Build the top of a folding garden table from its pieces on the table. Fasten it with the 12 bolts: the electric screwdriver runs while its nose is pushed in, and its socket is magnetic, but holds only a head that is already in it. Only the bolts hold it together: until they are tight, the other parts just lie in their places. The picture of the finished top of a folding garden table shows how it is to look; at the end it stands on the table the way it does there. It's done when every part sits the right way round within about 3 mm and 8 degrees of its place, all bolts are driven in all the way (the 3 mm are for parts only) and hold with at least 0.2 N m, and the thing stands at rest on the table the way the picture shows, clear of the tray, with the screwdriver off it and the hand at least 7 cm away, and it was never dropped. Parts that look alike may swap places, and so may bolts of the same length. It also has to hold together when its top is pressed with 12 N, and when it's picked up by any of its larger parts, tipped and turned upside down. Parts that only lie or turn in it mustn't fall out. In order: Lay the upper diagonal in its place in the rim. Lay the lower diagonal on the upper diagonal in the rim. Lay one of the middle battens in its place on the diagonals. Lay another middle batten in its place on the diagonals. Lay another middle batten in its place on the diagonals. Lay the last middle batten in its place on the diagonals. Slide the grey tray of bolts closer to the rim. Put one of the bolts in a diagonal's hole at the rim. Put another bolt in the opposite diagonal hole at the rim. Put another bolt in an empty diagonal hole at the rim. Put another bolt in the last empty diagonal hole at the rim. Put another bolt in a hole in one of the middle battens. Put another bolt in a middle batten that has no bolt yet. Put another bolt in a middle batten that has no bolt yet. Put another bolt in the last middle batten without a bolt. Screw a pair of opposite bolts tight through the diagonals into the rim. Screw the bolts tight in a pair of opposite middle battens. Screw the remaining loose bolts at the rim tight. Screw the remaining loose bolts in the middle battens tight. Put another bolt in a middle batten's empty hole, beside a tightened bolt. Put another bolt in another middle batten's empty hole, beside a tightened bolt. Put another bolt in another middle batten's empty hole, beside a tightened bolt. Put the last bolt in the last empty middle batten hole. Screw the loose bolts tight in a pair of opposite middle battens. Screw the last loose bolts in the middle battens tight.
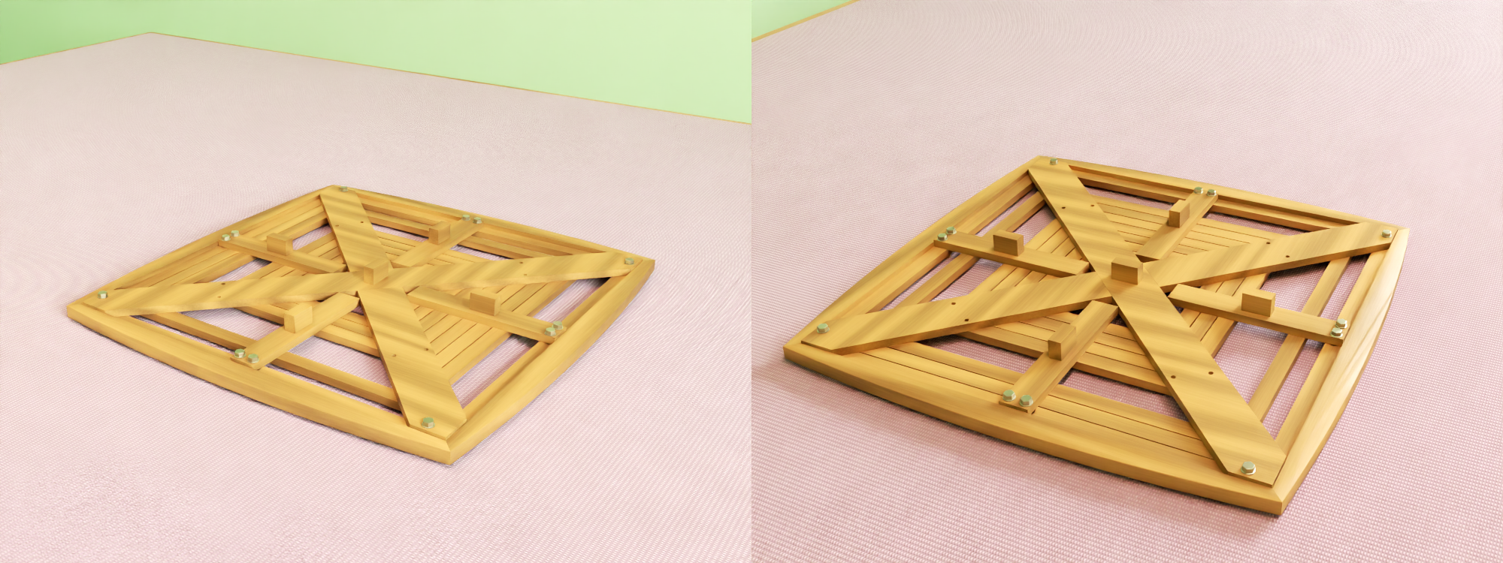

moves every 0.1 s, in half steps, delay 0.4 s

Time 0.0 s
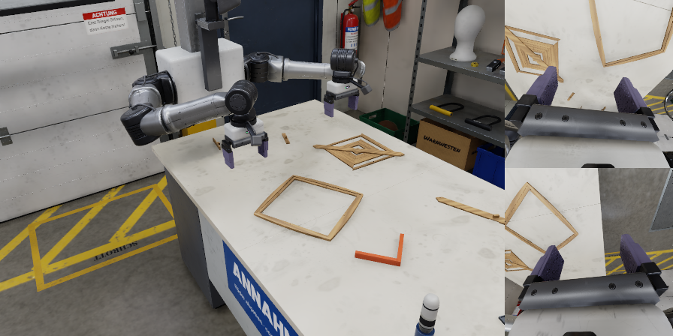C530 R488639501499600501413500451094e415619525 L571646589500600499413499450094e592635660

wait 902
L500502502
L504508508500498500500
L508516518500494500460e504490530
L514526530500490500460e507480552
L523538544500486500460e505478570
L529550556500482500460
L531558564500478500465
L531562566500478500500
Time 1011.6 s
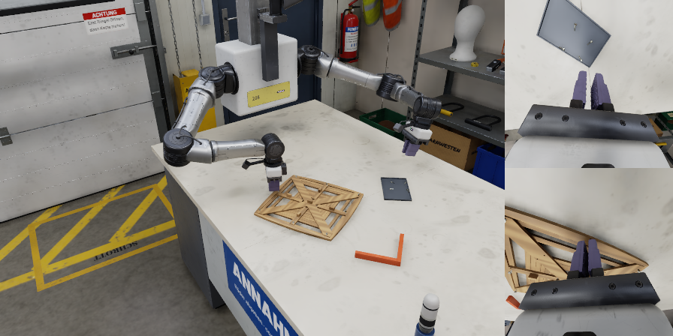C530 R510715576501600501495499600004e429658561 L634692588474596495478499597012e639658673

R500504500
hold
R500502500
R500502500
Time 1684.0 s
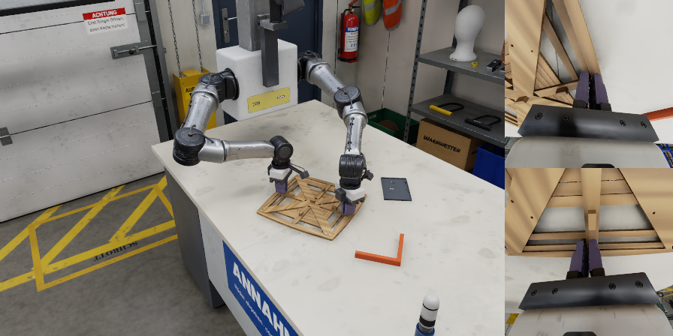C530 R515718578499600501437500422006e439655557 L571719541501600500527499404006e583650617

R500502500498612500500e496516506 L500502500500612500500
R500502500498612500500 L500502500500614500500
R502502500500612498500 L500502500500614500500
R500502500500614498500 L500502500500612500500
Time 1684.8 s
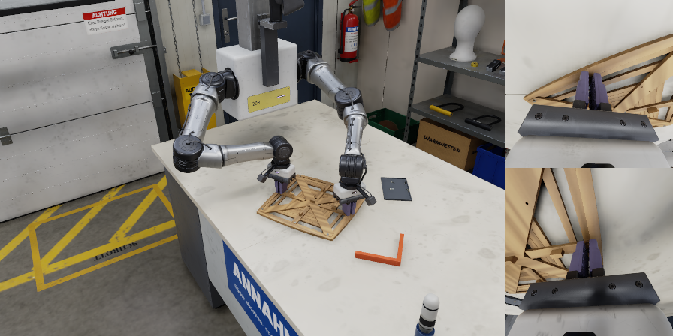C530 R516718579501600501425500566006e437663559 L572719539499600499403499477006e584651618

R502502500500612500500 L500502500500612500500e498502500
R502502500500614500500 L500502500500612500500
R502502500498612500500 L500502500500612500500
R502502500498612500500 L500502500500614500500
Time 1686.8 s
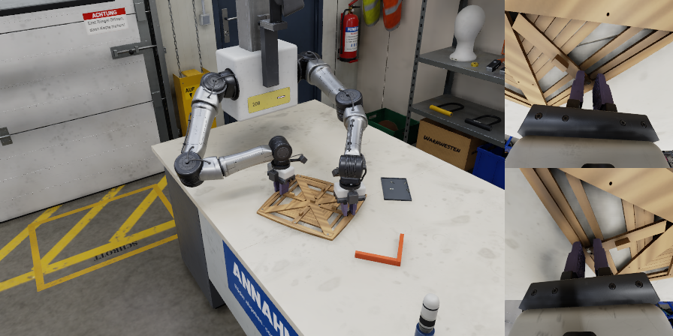C530 R515719577500600500565500424017e435683567 L570719540501600502600498510017e584653618

R500500500500388500500 L500500500500388500500
R502498500500386500500 L500498500500388500500
R502498500500386500500e502470488 L500500500500388500500e500496500
R500500500500388500500 L500502500500388500500
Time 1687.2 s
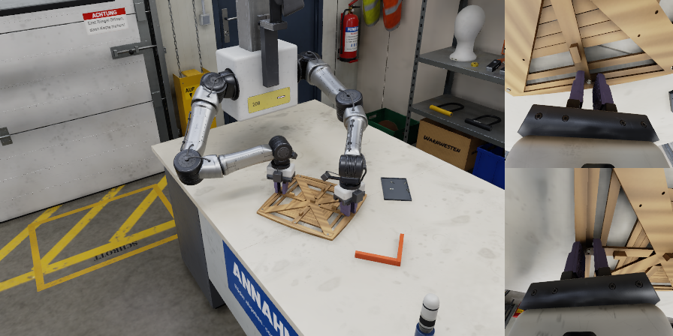C530 R516718577500600500596500474017e435680566 L570719540500600502577498564017e584653618

R498500498500388500500 L500500500500388500500
R498502500500388500500 L500502500500388500500
R500500500500388500500 L500500500500386500500e498494498
R500500500500388500500 L500500500500388500500
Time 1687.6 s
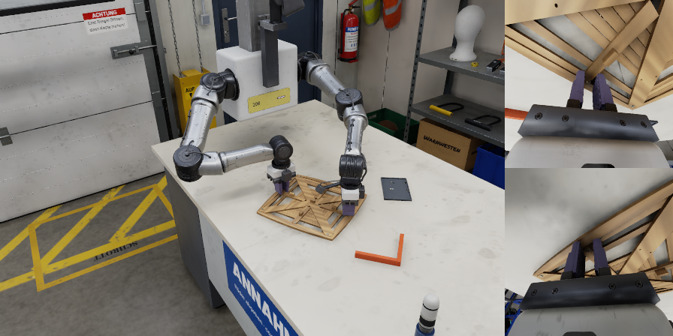C530 R517718578501600500576500565017e436673562 L570719539499600501492499600017e584652618

R500500500500388500500 L502498500500388500500
R500500500502388500500 L500500500500388500500
R502500500502386500500e504474490 L500500502500388500500e498494498
R500500500500388500500 L500500500500388500500
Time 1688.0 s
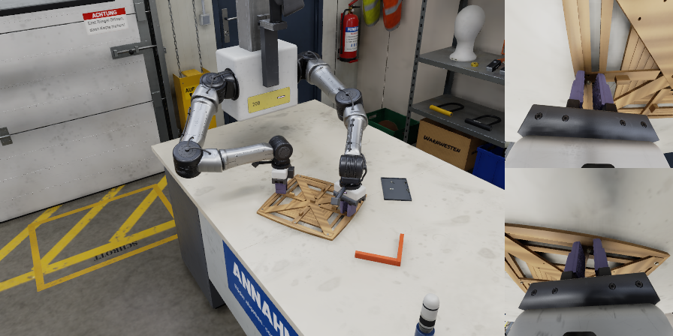C530 R517718578501600500501500600017e436668561 L571719539499600500419499559017e584651618

R500498500500388500500 L500500498500386500500
R500500500500388500500 L498500500500386500500e498496498
R500500500500388500500 L498500502500388500500
R500500500500388500500 L500500500500388500500
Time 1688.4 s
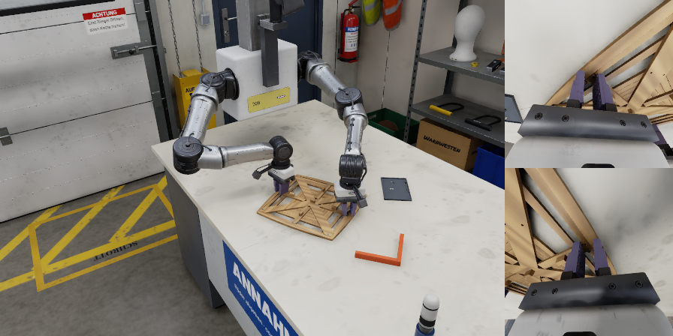C530 R516719579500600501432499574017e437665559 L572719539499600499401499488017e584651618

R500500500500386500500e506476494 L502500500500388500500e498494498
R500500500500386500500 L500500500500388500500
R500498500500388500500 L500498500500388500500
R500500500500388500500 L500500500500388500500
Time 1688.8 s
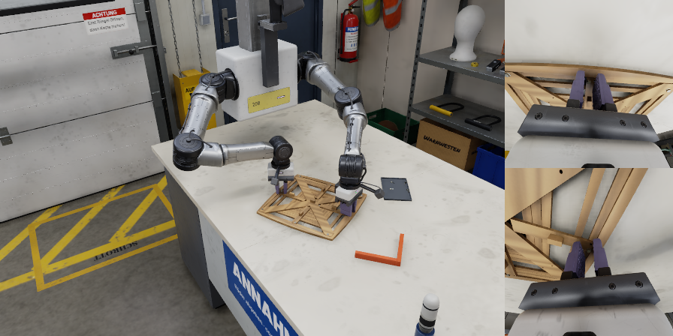C530 R515718579500600501400500497017e437661558 L572719540501600499444499417017e584650617

R500500500500388500500 L500500500500386500500e498492498
R500500500500388500500e508478496 L500500500500388500500
R500498500500416500500 L500500500500418500500
R500500500500464500500 L500500500498462500500
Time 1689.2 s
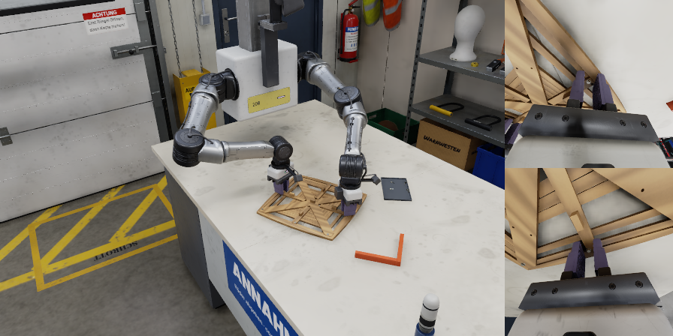C530 R515718578499600501437500422017e438656557 L572719541501600500527499404017e583650617

hold
R500500502
hold
L500498498
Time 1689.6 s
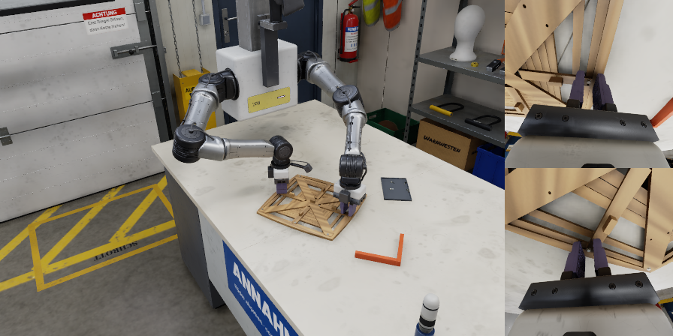C530 R515718577499600500501500400017e440652556 L571719541501600501582499442017e583648617

hold
hold
R500500500
hold
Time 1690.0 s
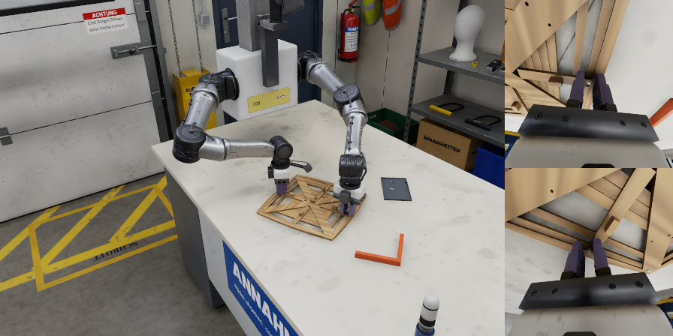C530 R515718578499600500501500400017e440652556 L571719541502600500583499444017e583648617

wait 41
R500500500500498500500 L500502500
R500500498500498502489 L500502500502502500489
hold
hold
hold
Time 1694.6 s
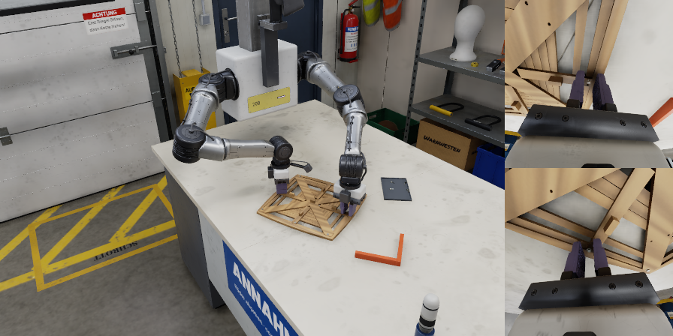C530 R515718578499600500501500400017e440652556 L571719541501600500583499444017e583648617

hold
hold
L500500500500500500497
R500500500500498500497
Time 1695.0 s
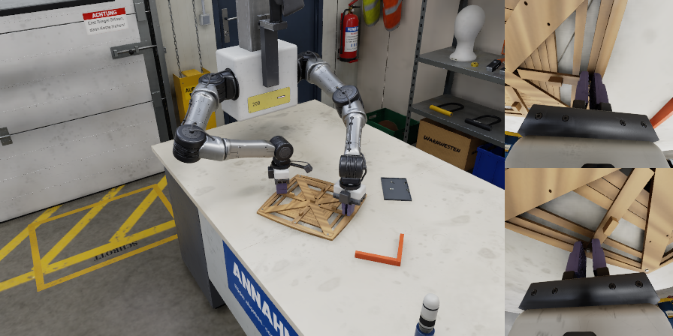C530 R515718577498600500502500400009e440652556 L571719541501600501582499443007e582649617

R500500500500504500500 L500500500500504500500
R500502500500544500500 L500502500500542500500
R502502500500588500500 L502502500500588500500
R502502500500608500500 L502502500500610500500
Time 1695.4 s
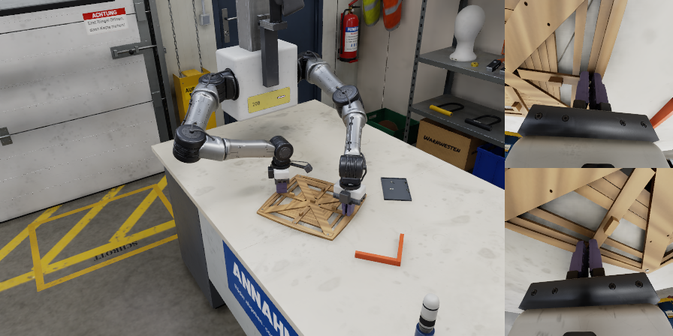C530 R515718577498600500502500400006e440652556 L571719541501600501582499443006e582649617

R500502500500612498500 L500502500500612500500
R500502500500614498500 L500502500500612500500e502502500
R500502500500614500500e496516504 L500502500500612500500
R502502500500612500500 L500502500500612500500
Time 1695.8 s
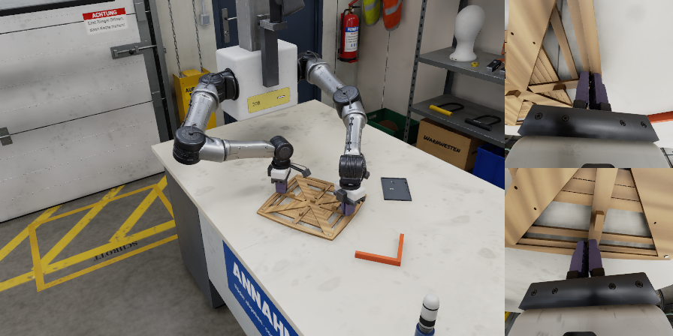C530 R515718578498600501460500408006e440654556 L571719541502600500550499413006e583649617

R502502500500612500500 L500502500500612500500
R502502500500612500500 L500502500500612500500
R502502500500614500500 L500502500500614500500e500500500
R502502500500614500500 L500502500500614500500
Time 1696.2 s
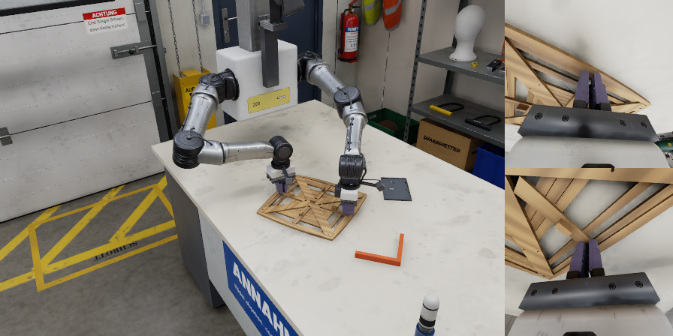C530 R515718579499600501404500471006e438658557 L572719540501600499467499406006e583650617

R502502500500612500500 L500502498500612500500
R502502500498612498500 L500502498500612500500
R500502500498612498500e496516506 L500502498498614500500e502500500
R500502500500612500500 L500502500500614500500
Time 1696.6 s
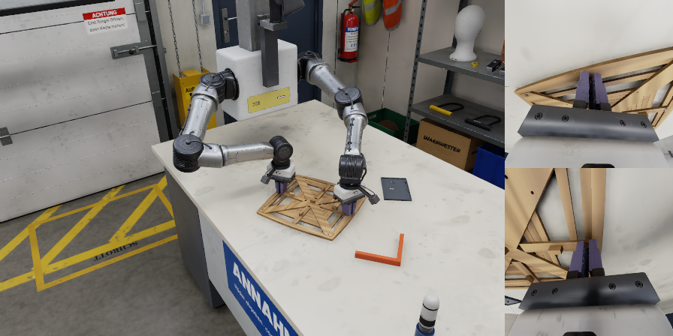C530 R516718579500600502415499553006e437662558 L572719539500600499407499463006e584651618

R500502500500612500500 L500502500500612500500
R500502500500612500500 L500502500500612500500
R500502500500612500500 L498502500500612500500e498500500
R500502500500612500500 L498502500500612500500
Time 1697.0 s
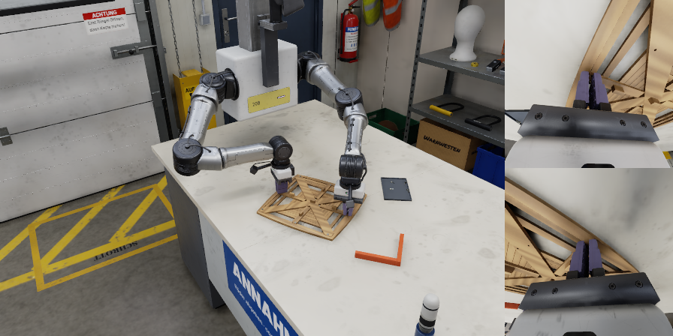C530 R517718578501600501496499600006e436668560 L571719539499600500417499556006e584651618

R500502500498612500500 L498502500500612500500
R500502500498612500500 L498502500500612500500
R500502500500612500500e498520510 L498502500500612500500e498500500
R500502500500612500500 L498502500500612500500
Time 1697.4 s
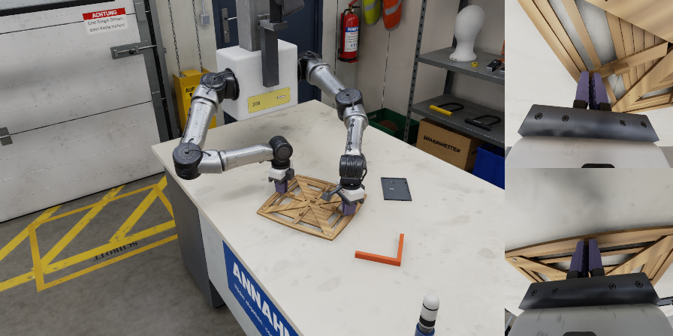C530 R517718578501600500565499576006e436672562 L571719539499600501477499597006e584652618

R500502500500612500500 L498502500500614500500
R500502500500614500500 L500502500500614502500
R500502500500608500500 L500502500500606502500e500498500
R500502500498570500500 L500502502500570500500
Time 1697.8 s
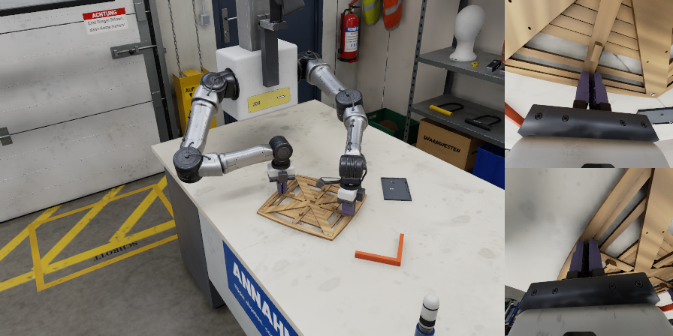C530 R516718577500600499599500490006e435678565 L570719539500600502567499574006e584653618

R500500500498524500511 L500502502500526500511
R500500500500504500500 L500500500
hold
hold
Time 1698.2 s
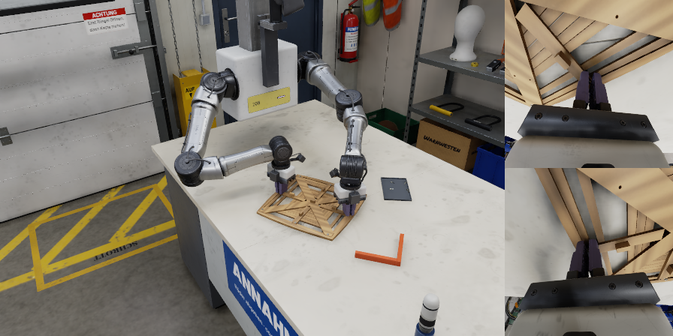C530 R515718577499600500570500428006e436683567 L570719540501600502599499514006e584653618

R500500500500494500500 L500498500500494500500
R500498500500456500500 L500498500500456500500
R500498500500412500500 L500500500500412500500
R500500500500392500500e498468484 L500500500500392500500
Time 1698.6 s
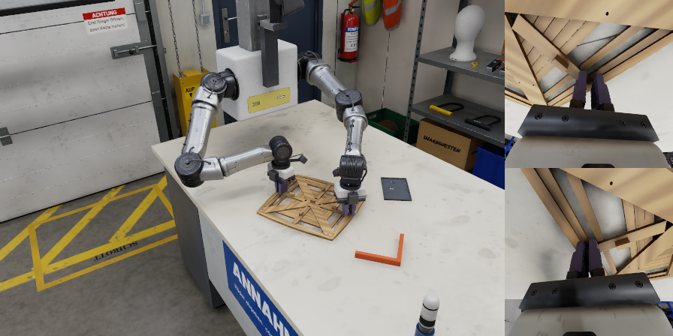C530 R515718577499600500566500425014e436684567 L570719540500600502600499508017e584653618

R500500500500388500500 L500500500500388500500
R500500500500386500500 L500500500500386500500e498494498
R500500500500386500500 L500500500500386500500
R500500500500388500500 L500500500500388500500
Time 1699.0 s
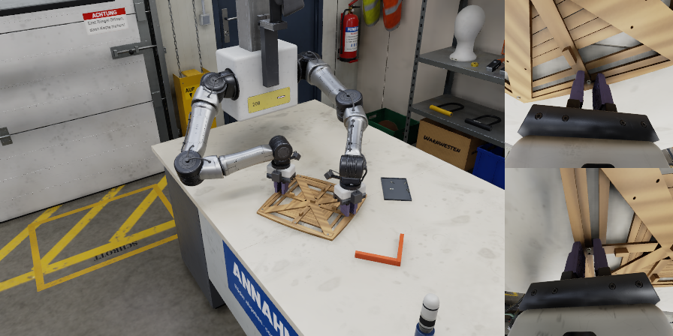C530 R516718577500600499595500470017e436680565 L570719540500600502581499559017e584653618

R500500500500388500500 L500502500502388500500e500498498
R500500500502388500500e502478488 L500500500502388500500
R500500500502388500500 L500498500500388500500
R500500498500388500500 L500498500500388500500
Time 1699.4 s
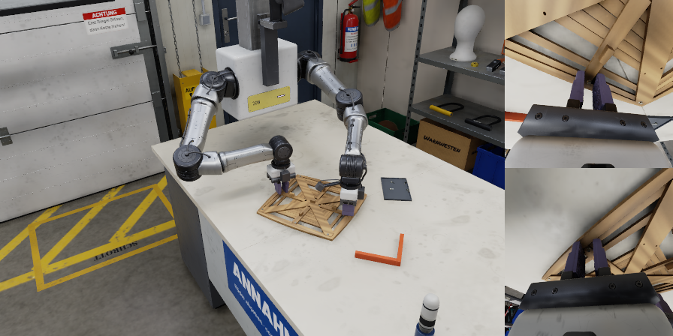C530 R517718577500600499590500544017e436675563 L570719539499600501518500598017e584652618

R500502500500388500500 L500502502500388500500
R500500502500388500500 L500500500500388500500
R502500500500388500500 L500502500500388500500e496496498
R500500500500388500500 L498502500500386500500
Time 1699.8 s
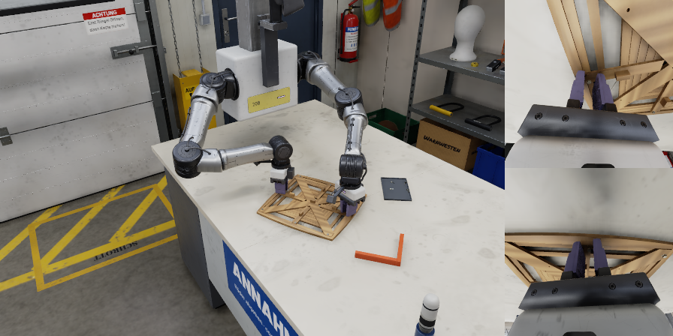C530 R517718578501600500526500597017e436670561 L571719538498600500437499578017e584651618

R500498500500388500500 L500500500500386500500
R500500500502388500500 L500500500500388500500
R500500500502386500500e504476492 L500500500500388500500e498494498
R500500500500386500500 L500500500500388500500
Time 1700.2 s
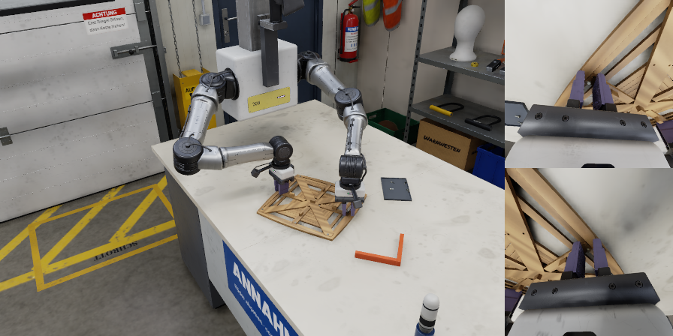C530 R516718579501600501444500583017e437666560 L572719539499600499400499503017e584651618

R500498498500388500500 L500498500500388500500
R500498500500388500500 L500498500500386500500
R500500500500388500500 L500500500500386500500e498492498
R500500500500388500500e508478494 L500500500500388500500
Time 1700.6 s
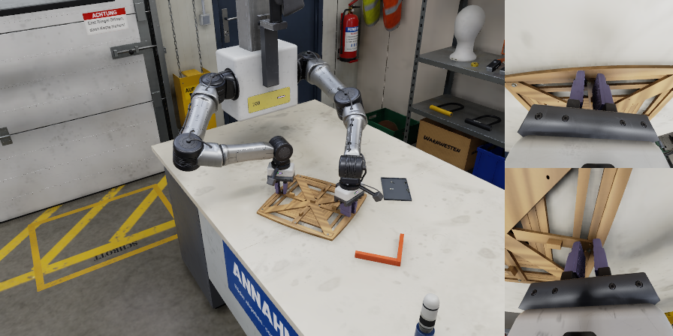C530 R516719579500600502401500511017e437661558 L572719540501600499432499427017e583651617

R500500500500388500500 L502498500500388500500
R502498500500388500500 L502498500498388500500
R500500500500392500500 L500502500500392500500
R500500500500430500500 L500500500500430500500
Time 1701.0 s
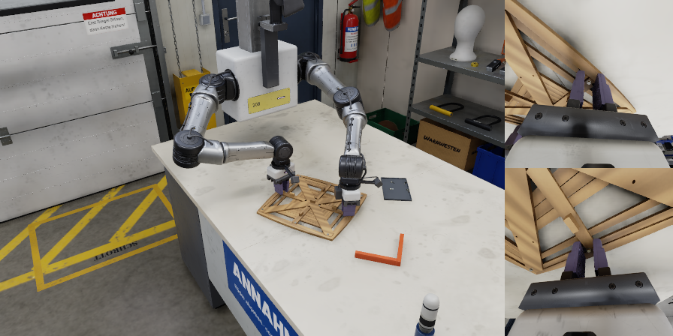C530 R515719578499600501426500432017e438657557 L572719540502600500512500401017e583650617

R498500500500474500500 L498500500500476500500
hold
hold
hold
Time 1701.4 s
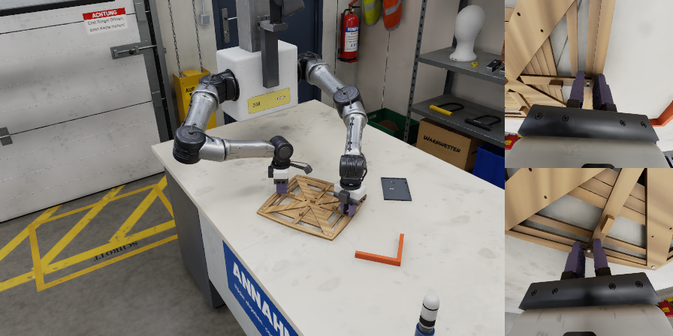C530 R515718577499600500498500400017e440653556 L571719541501600501579499439017e583650617

hold
hold
hold
hold
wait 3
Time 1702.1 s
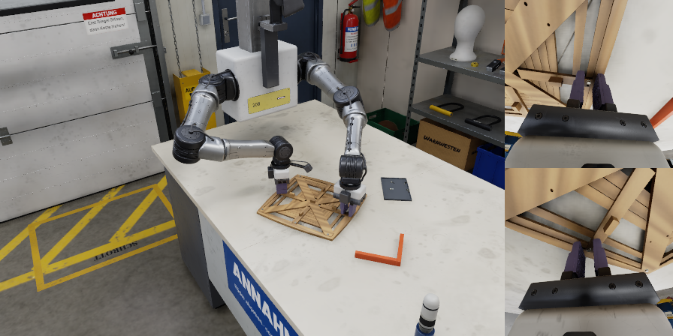C530 R515718577499600500503500400017e440653556 L571719541502600501582499443017e583650617

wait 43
R502500500500502500500 L500500500500498500500
R502500500500504500489 L500500500500498500489
L500500500500498500500
hold
hold
hold
hold
hold
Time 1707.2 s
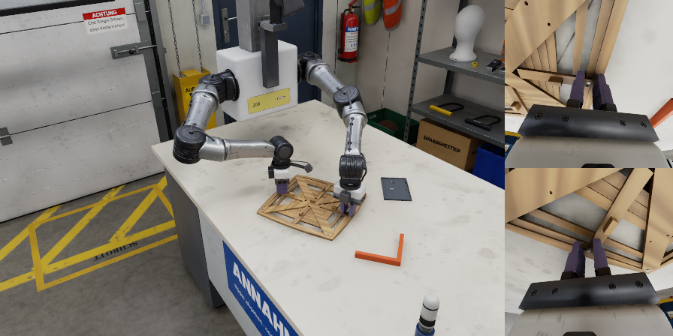C530 R515718577499600500501500400013e440653556 L571719541502600501583499444017e583650617

hold
hold
hold
R498502500500520500500 L500500500500522500500
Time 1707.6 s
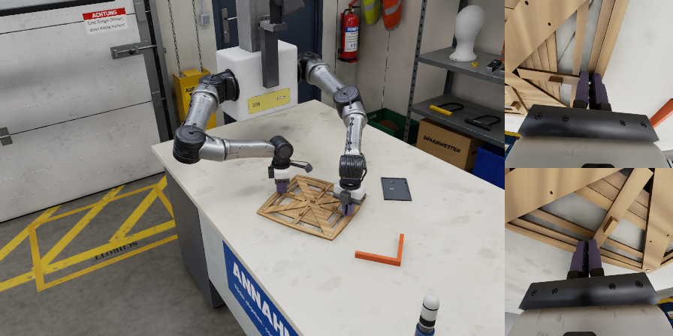C530 R515718577499600500501500400005e440653556 L571719541501600501583499444006e583650617

R498502500500566500500e498506502 L500502500500566500500e500498500
R498504500500600500500 L500502500500600500500
R498504500500612500500 L500502500500612500500
R498504500500614500500 L500502500500614500500e500502502
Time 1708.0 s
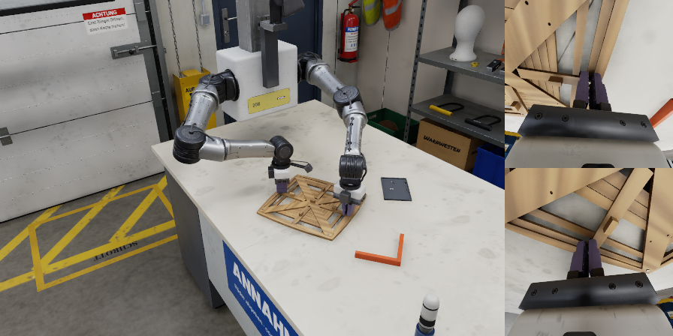C530 R515718577499600500501500400005e440653556 L571719541501600501583499444006e583650617

R500504500502614502500 L500502500500612500500
R500504502502614500500 L500502500500612500500
R500504502500614500500 L500502500500612500500
R500504502500614500500 L500502500500612500500e500502500
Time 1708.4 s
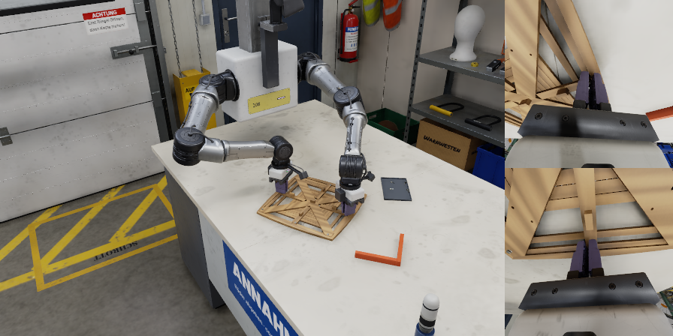C530 R515718578499600500433500426005e438656557 L572719541501600500521499402006e583650617

R500504502500614500500 L500502500500614500500
R500504502500614500500 L500502500500614500500
R502504502500614500500e496516508 L500502500500612500500e498502500
R502504502500614498500 L500502500500612500500
